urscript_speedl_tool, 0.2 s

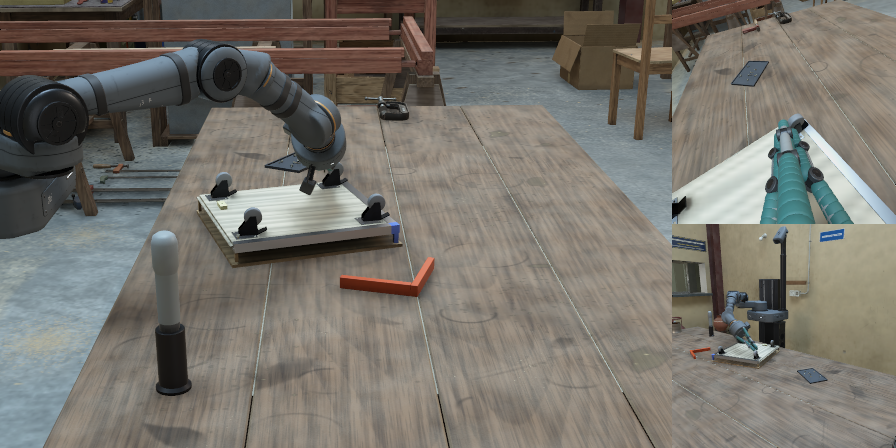R -27 553 1966, 4 50 87, 88 -43 20, 9. Base. Camera 649, 0 33 94, 100 1 0

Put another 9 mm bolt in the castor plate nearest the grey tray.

speedl(in_tool([-0.058, -0.029, 0.036, 0.00, 0.00, 0.00]), a=5)
rq_move(239)
set_base([0.000, 0.000, 0.00])
